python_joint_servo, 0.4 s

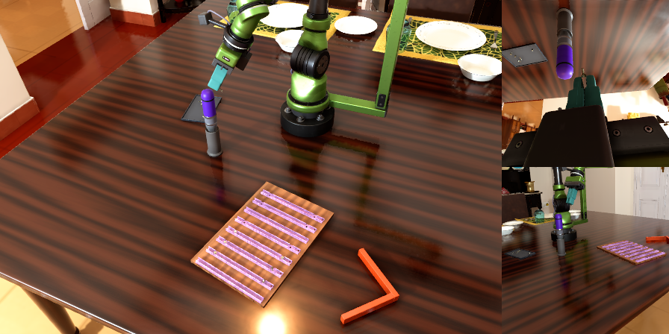R joints 17 -12 5 119 -49 77 -123, 279 -154 271, 8 -46 -88, 99 16 0, 5. Camera 1064 321 819, -66 -33 -68, -41 91 -4
arm.servo_j([0.295, -0.213, 0.082, 2.072, -0.861, 1.339, -2.150])
arm.gripper.move(0.005)

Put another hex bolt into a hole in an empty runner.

arm.servo_j([0.156, -0.159, 0.307, 2.123, -1.050, 1.205, -1.909])
